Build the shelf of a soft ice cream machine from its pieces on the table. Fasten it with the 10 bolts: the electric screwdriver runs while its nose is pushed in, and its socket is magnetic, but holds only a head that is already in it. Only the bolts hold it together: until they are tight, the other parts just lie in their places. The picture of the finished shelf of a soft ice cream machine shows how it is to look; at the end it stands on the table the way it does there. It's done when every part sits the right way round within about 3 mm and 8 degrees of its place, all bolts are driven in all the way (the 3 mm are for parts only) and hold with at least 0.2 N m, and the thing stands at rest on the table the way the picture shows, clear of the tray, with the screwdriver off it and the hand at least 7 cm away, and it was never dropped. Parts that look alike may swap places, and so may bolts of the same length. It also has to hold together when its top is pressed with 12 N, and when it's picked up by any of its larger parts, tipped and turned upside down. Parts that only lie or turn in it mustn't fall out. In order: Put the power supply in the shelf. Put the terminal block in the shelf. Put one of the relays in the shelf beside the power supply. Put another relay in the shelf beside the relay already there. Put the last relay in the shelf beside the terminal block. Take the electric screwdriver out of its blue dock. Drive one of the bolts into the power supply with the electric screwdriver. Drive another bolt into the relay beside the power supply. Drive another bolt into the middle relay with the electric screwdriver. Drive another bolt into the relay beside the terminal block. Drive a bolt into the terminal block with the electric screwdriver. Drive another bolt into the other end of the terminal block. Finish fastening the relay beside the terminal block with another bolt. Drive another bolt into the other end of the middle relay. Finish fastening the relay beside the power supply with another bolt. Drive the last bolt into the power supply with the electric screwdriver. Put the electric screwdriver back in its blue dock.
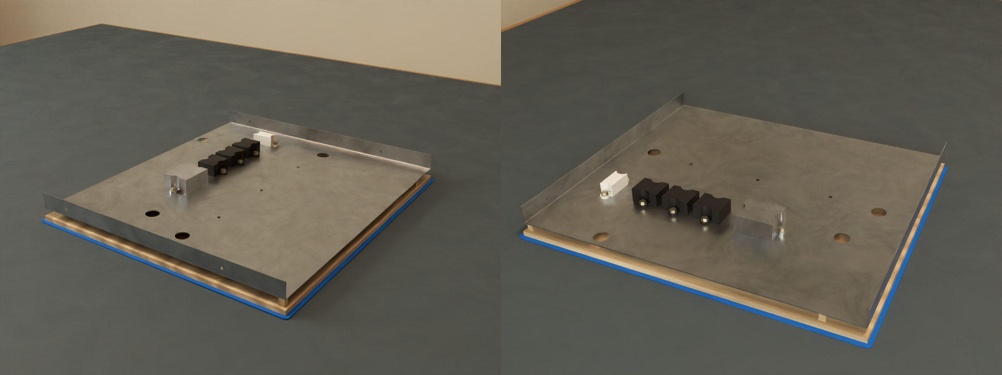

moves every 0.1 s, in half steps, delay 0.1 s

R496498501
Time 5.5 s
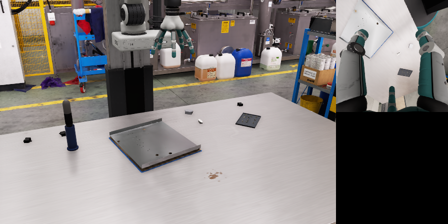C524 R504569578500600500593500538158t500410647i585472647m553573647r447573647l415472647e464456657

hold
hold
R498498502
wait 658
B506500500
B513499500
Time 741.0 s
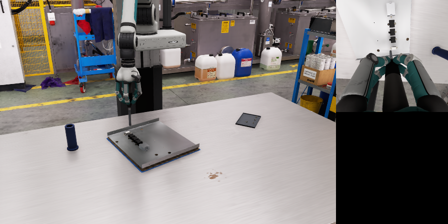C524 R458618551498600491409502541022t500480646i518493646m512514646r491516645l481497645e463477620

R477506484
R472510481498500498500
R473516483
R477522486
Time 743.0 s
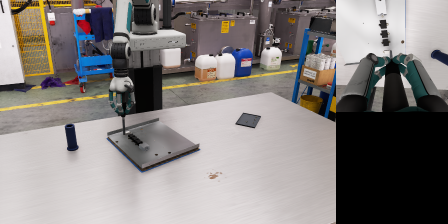C524 R451627546499600491409503541022t500480646i518492646m513513646r493517645l482498645e459484614

R499452504
R499460506
R501476504
R500488502
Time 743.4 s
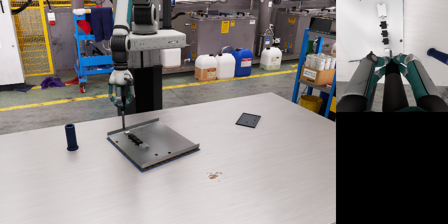C524 R451620546499599490409504541022t500480646i518492646m513513646r493517645l482498645e459480618

Rl541506464
hold
Rm470467460
hold
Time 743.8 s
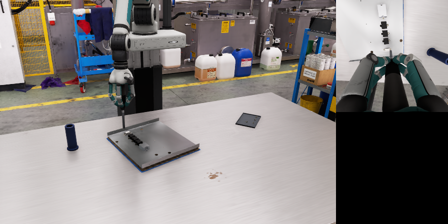C524 R451619546499599490409504541022t500480646i518492646m513513646r493517645l482498645e459479618

hold
Rl542506464
hold
hold
hold
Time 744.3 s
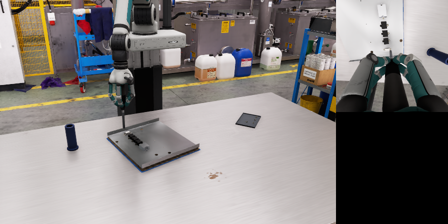C524 R451619546499599490409504541022t500480646i518492646m513513646r492517645l481498645e459479618

hold
hold
hold
hold
Rr520464464
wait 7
Rl542506463
hold
hold
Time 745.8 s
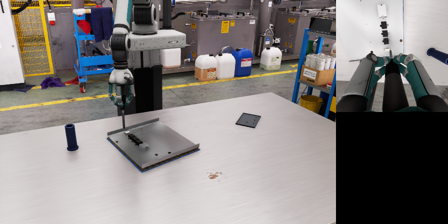C524 R451619546499599490409504541022t500480646i518492646m513513646r492516645l481498645e459479618

hold
hold
hold
hold
hold
hold
hold
hold
hold
Rt501533476
Rt501533476
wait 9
Ri458517460
hold
hold
Rm471466460
hold
hold
Rt501533476
Rt501533476i458516460
Rt501533476
Rt501533476
Rt501533476
Rt501533476
Rt501533476
Rt501533476
Rt501533476
Rt501533476
Rt501533476
Rt501533476
Rt501533476
Rt501533476
Rt501533476
Rt501533476
Rt501533476
Rt501533476
Rt501533476
Rt501533476
Rt501533476
Rt501533476
Rt501533476
Rt501533476
Rt501533476
Rt501533476
Rt501533476
Rt501533476
Rt501533476
Rt501533476
Rt501533476
Rt501533476
Rt501533476
Rt501533476
Rt501533476
Rt501533476
Rt501533476
Rt501533476
Rt501533476
Rt501533476
Rt501533476
Rt501533476
Rt501533476
Rt501533476
Rt501533476
Rt501533476
Rt501533476
Rt501533476
Rt501533476
Rt501533476
Rt501533476
Rt501533476
Rt501533476
Rt501533476
Rt501533476
Rt501533476
Rt501533476
Rt501533476
Rt501533476
Rt501533476
Rt501533476
Rt501533476
Rt501533476
Rt501533476
Rt501533476
Rt501533476
Rt501533476
Rt501533476
Rt501533476
Rt501533476
Rt501533476
Rt501533476m472466461
Rt501533476
Rt501533476
Rt501533476
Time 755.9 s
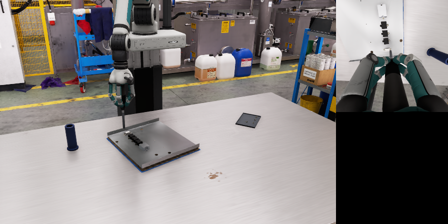C524 R451619546499599490409504541022t500480646i518492646m513513646r492516645l481497645e459479618

Rt501533476
Rt501533476
Rt501533476
Rt501533476
Rt501533476
Rt501533476
Rt501533476
Rt501533476
Rt501533476
Rt501533476
Rt502533476
Rt502533476
Rt502533476
Rt502533476m471466461
Rt502533476
Rt502533476
Rt502533476
Rt502532476
Rt502532476
Rt502533476
Rt502533476
Rt502533476
Rt502532476i458516459
Rt502532476
Rt502532476
Rt502533476
Rt502533476
Rt502532476
Rt502532476
Rt502532476
Rt502533476
Rt502532476
Rt502532476
Rt502532476
Rt502532476
Rt502532476
Rt502532476
Rt502532476
Rt502532476
Rt502532476
Rt502532476
Rt502532476
Rt502532476
Rt502532476
Rt502532476
Rt502532476
Rt502532476
Rt502532476
Rt502532476
Rt502532476
Rt502532476
Rt502532476
Rt502532476
Rt502532476
Rt502532476
Rt502532476
Rt502532476l542505463
Rt502532476
Rt502532476
Rt502532476
Rt502532476
Rt502532476
Rt502532476
Rt502532476
Rt502532476
Rt502532476
Rt502532476
Rt502532476
Rt502532476
Rt502532476l542506463
Rt502532476
Rt502532476
Rt502532476
Rt502532476
Rt502532476
Rt502532476
Rt502532476
Rt502532476
Rt502532476
Rt502532476
Rt502532476
Rt502532476
Rt502532477
Rt502532477
Rt502532477
Rt502532476
Rt502532476r520464465
Rt502532477
Rt502532477
Rt502532477
Rt502532476
Rt502532476
Rt502532476
Rt502532477
Rt502532477
Rt502532477
Rt502532476
Rt502532476
Rt502532477
Rt502532477
Rt502532477
Rt502532476
Rt502532476
Rt502532477
Rt502532477
Rt502532477
Rt502532476
Rt502532476
Rt502532477
Rt502532477
Rt502532477
Rt502532476
Rt502532476
Rt502532477
Rt502532477
Rt502532477
Rt502532476
Rt502532476
Rt502532476i457515458
Rt503532477
Rt503532477
Rt503532476
Rt503532476
Rt503532476
Rt503532476
Rt503532477
Rt503532477r519464465
Rt503532476
Rt503532476
Rt503532476i458516458
Rt503532476
Rt503532476
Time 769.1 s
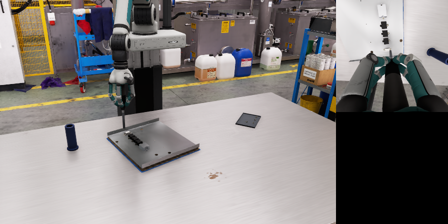C524 R451619546499599490409504541022t500480646i518492646m513513646r492516645l481497645e459479618

Rt503532476
Rt503532476
Rt503532476
Rt503532476
Rt503532476
Rt503532476
Rt503532476
Rt503532476
Rt503532476
Rt503532476
Rt503532476
Rt503532476
Rt503532476
Rt503532476
Rt503532476
Rt503532476
Rt503532476r520464465
Rt503532476
Rt503532476
Rt503532476
Rt503532476
Rt503532476i457516458
Rt503532476
Rt503532476
Rt503532476
Rt503532476
Rt503532476
Rt503532476
Rt503532476
Rt503532476
Rt503532476
Rt503532476
Rt503532476
Rt503532476
Rt503532476
Rt503532476
R507492503500496500500t503532476
R517486503500490500500t503532476
R536480510500478500500t503532476
R562476516500462500500t503532476
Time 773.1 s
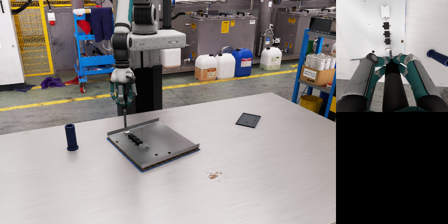C524 R455617547500599490406503534022t500480646i518492646m513513646r492516645l481497645e461478619

R581476522500448500500t503532476
R593480522500442500500t503532476
R598486523500440500500t503532476
R600488523500438500500t503532476
